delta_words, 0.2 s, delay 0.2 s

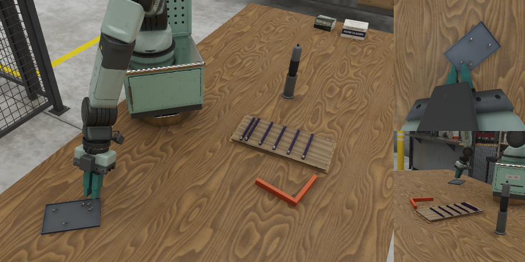R -270 747 631, -16 91 -37, -94 -3 33, 12. Camera 809, 1 65 76, 100 -1 0

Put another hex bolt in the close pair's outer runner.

R left 36 down 7 away 1 tipnear 1 cw 2 tipright 1
